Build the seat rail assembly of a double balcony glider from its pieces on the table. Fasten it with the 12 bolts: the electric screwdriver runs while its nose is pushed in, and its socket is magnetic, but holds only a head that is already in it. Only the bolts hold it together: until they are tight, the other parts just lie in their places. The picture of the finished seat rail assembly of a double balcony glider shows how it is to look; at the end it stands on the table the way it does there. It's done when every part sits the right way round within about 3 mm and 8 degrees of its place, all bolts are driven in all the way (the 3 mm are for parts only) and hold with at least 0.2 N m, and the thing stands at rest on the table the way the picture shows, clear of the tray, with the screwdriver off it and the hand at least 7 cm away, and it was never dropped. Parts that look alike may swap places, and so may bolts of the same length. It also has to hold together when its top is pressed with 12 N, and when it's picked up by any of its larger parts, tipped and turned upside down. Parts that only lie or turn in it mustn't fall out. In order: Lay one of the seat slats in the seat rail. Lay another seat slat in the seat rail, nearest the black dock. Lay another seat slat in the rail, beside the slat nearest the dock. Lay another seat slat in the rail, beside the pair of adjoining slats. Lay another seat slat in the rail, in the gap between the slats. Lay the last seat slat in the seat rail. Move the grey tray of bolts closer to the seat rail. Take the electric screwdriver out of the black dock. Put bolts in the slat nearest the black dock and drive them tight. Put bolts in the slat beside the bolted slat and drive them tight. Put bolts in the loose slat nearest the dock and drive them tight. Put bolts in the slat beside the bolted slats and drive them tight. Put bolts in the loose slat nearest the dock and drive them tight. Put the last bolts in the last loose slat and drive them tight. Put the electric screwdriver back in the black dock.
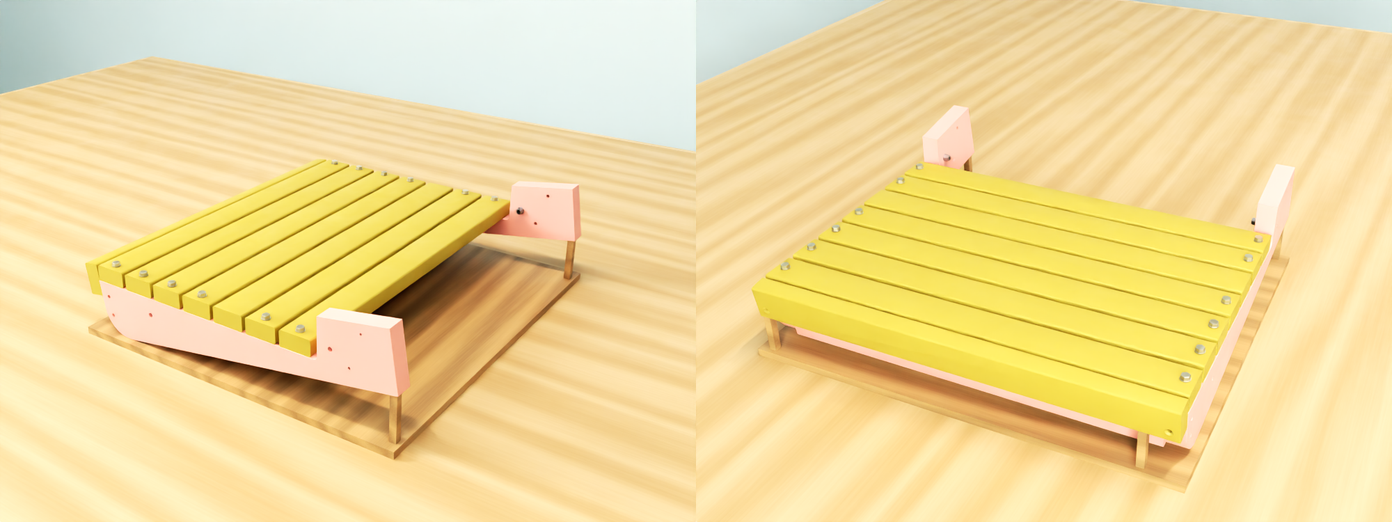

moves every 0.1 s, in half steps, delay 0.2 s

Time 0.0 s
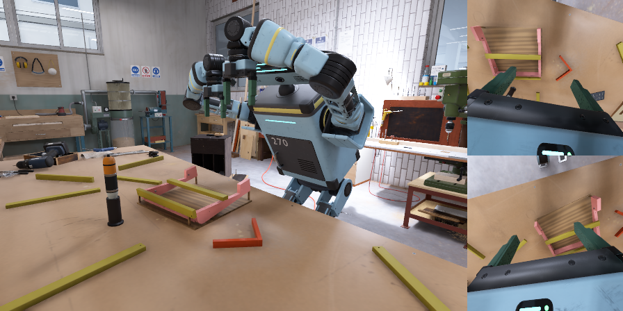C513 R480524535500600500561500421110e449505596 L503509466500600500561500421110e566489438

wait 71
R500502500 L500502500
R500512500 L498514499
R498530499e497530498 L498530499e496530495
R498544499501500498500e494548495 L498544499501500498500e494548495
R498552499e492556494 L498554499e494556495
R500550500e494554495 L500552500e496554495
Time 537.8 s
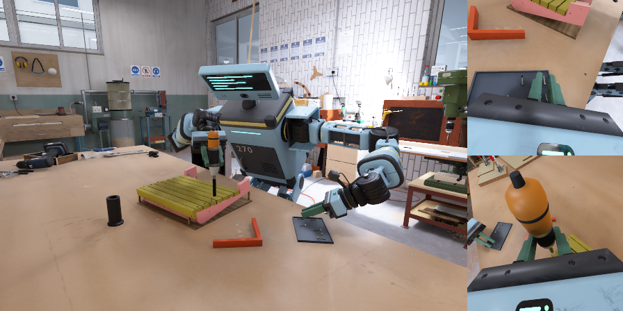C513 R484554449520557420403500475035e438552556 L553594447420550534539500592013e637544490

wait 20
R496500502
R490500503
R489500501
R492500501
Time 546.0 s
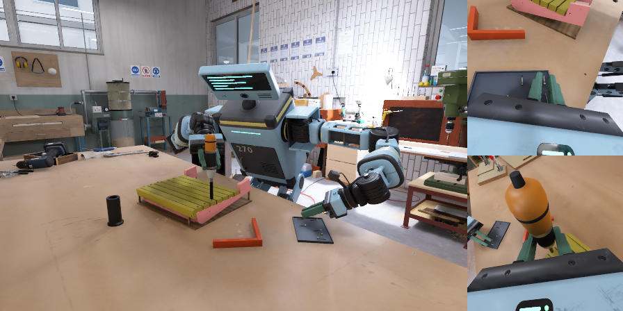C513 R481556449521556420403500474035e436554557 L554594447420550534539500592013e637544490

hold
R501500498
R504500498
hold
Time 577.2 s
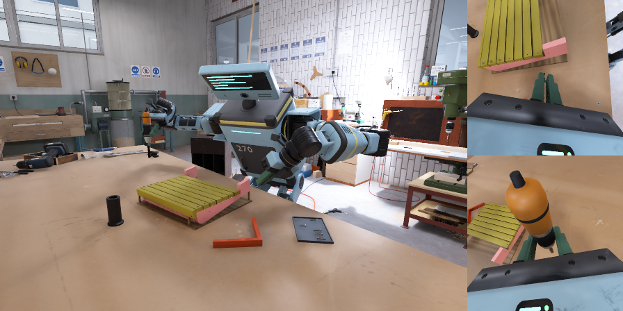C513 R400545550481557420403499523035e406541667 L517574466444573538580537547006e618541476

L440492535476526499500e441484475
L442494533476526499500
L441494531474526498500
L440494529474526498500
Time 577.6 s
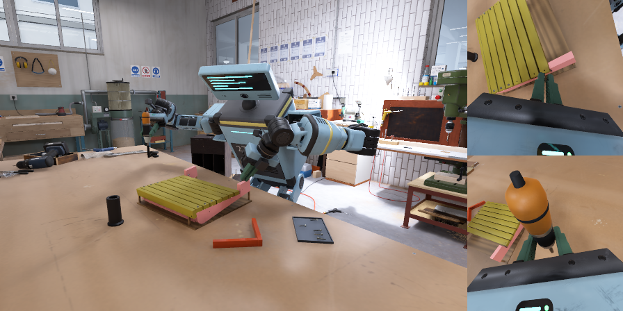C513 R400545551481557420403499522035e406541667 L504572473452581534588542522006e605539471

L441494528476524499500
L444494527476524499500
L444496527474526498500
L441496528474526498500e424476497
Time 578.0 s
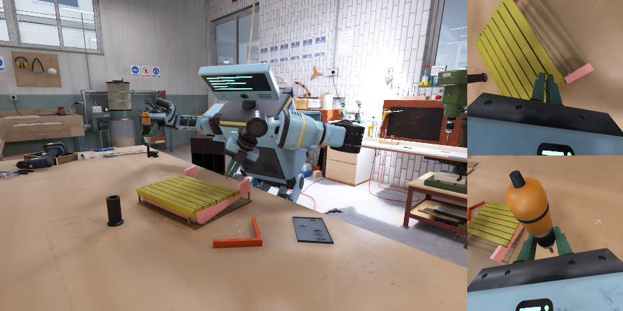C513 R400545551481557420403499523035e406541667 L491571479460588526590543497006e589536468

L441498528474526498500
L440500529474526498500
L444502530476526499500
L444502530476526499500
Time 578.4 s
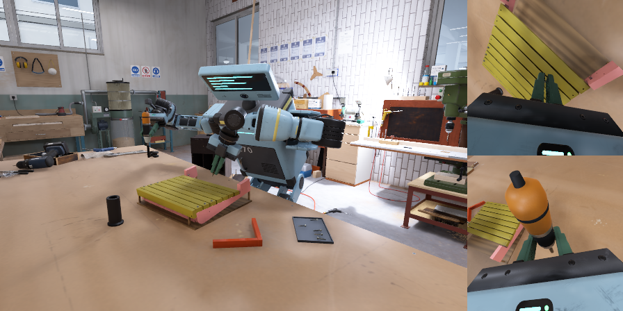C513 R400545551481557420403499523035e406541667 L478571486466593516588537471006e572531468

L442500529476526499500
L438498528474526498500e426474521
Re502494504 L437498530474526498500
L437496527474524501500
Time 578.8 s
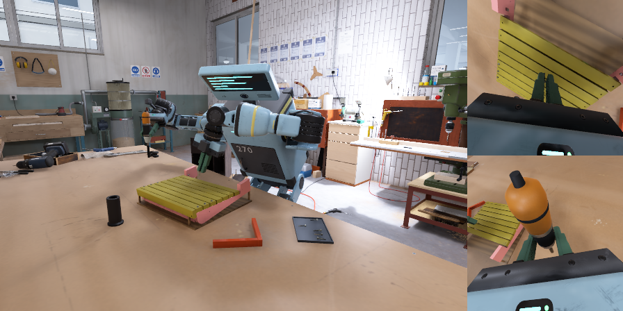C513 R400545551481557420403499523035e406541667 L465571492470595505580528448006e556527471

L437498527474526501500
L438508528474526498500
L437506530474526498500
L438504528476526499500
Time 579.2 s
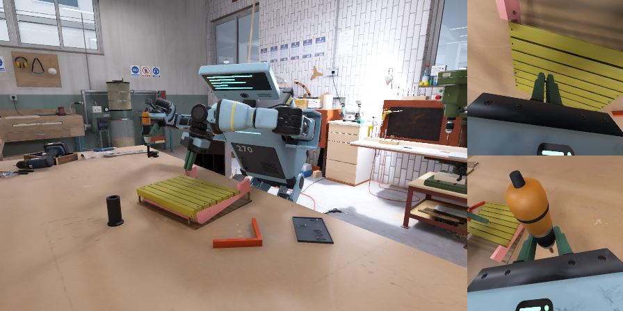C513 R400545551481557420403499523035e406540668 L451571498471595492568515429006e540523479

L439504527476526499500
L442506526476524499500
L447508523477522500500
L455510519480520500500
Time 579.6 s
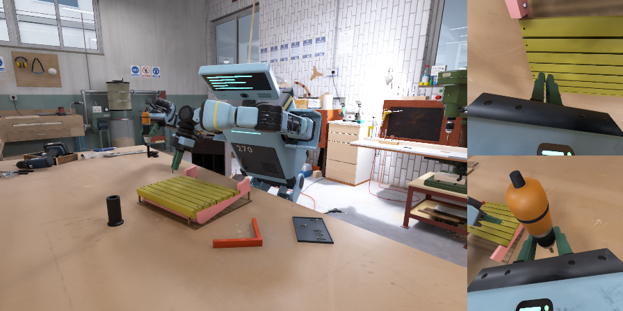C513 R400545551481557420403499523035e406540668 L437572504470593480554499416006e527522488

L469514514487514500500
L483518509493508500500
L493516502
L500512500
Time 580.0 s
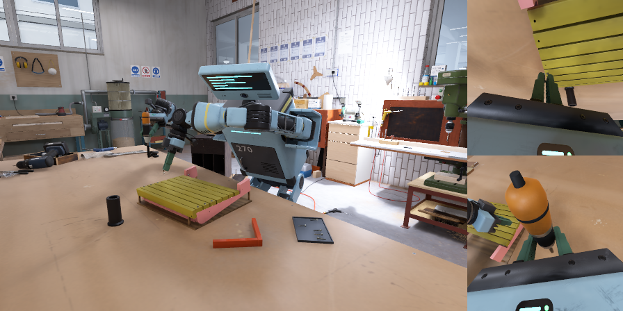C513 R400545551481557420403499522035e406540668 L430575507468591474544490411006e520523494

L502510501
L502508501
L500506500
L500506500
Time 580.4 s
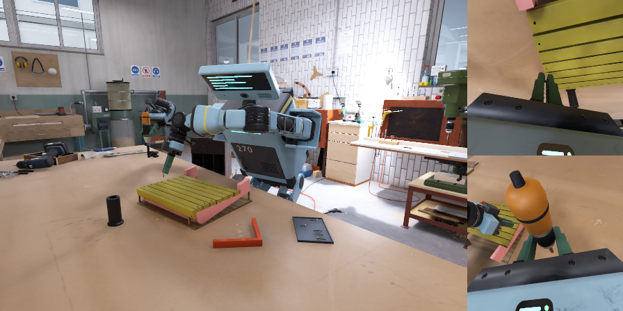C513 R400545551481557420403499522035e406540668 L430578507468591474543490411006e520524494

L500504500
L501504498
hold
hold
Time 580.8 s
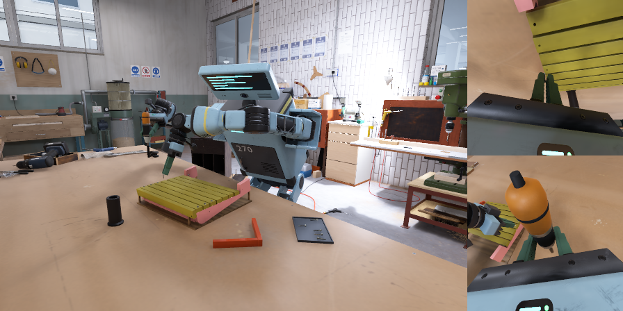C513 R400545551481557420403499522035e406540668 L430579507468591474544490411006e520524494

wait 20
L501502498
L504504495
L505506494
hold
hold
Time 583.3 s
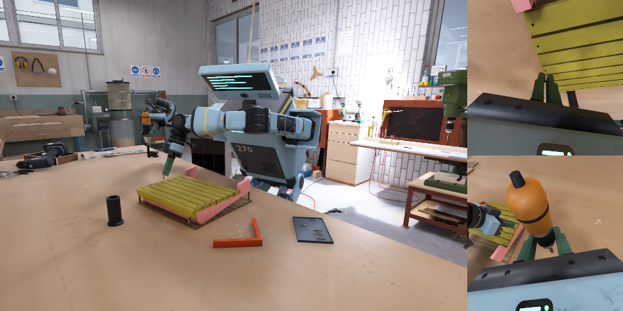C513 R400545551481557420403499522035e406540668 L430579506468591474544490411006e520525493

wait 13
L503502500
L503504500
L500506500
L500504500
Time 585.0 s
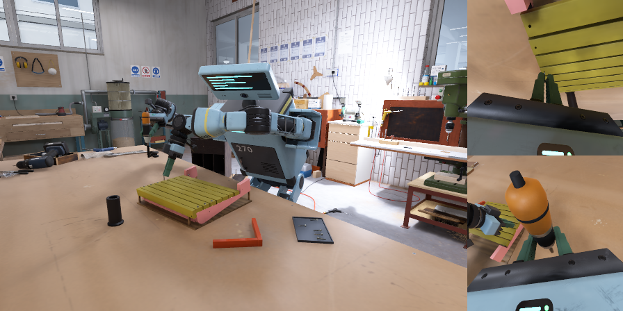C513 R400545551481557420403499522035e406540668 L431580506468591474544490411006e521525493

L500502500
L500502500
hold
L503504500
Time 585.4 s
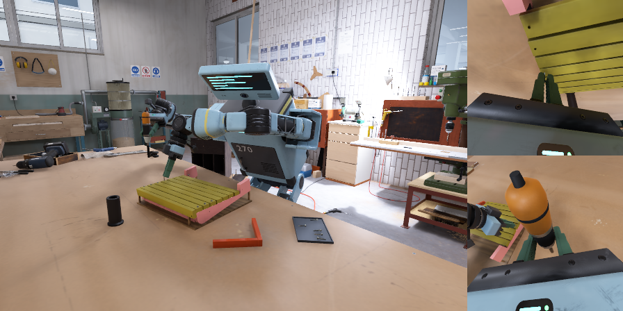C513 R400545551481557420403499522035e406540668 L431581506468591474544490411006e521525493

L503504500
L502504501
L500504500
L500506500
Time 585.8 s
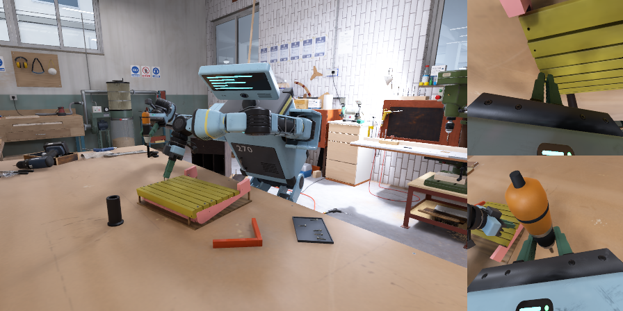C513 R400545551481557420403499522035e406540668 L431582506468591474544490411006e521526493

L500506500
L499506502
L499504502
L500504500
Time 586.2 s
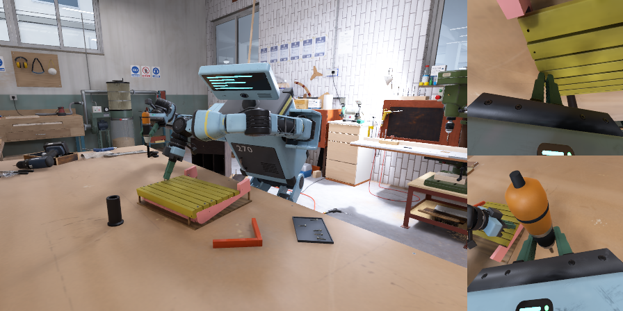C513 R400545551481557420403499522035e406540668 L431583506468591474544490411006e520526493

hold
hold
L500498500
hold
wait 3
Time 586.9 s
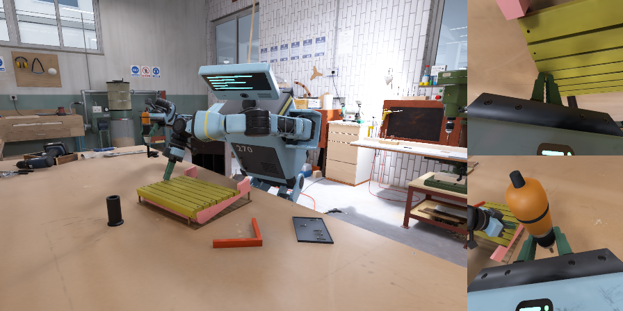C513 R400545551481557420403499522035e406540668 L431583506468591474544490411006e520527493

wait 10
L500500500502500501514
L500500500502500501505
hold
hold
hold
